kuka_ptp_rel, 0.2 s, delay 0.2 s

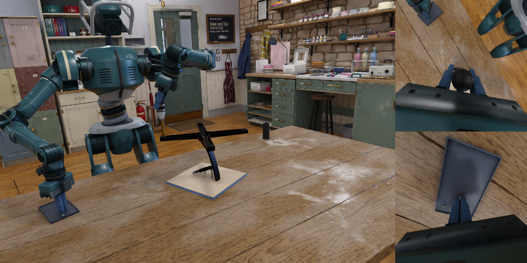R joints 32 49 -50 83 -124 77 161, 445 -346 15, 0 0 -100, -69 72 0, 2. L joints 91 27 -83 84 -65 91 105, 454 52 334, -30 -32 -90, -73 68 0, 34. Torso joints 461. Base. Camera 1445 -339 515, -84 47 -27, 50 86 -6

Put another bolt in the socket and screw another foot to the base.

R: PTP_REL {A1 1.05, A2 1.18, A3 -0.71, A4 2.45, A5 0.97, A6 1.21, A7 -5.90}
R: GRIP(0.5)
L: PTP_REL {A1 0.16, A2 -0.06, A3 0.09, A4 -0.07, A5 0.12, A6 0.16, A7 0.08}
L: GRIP(0.0)
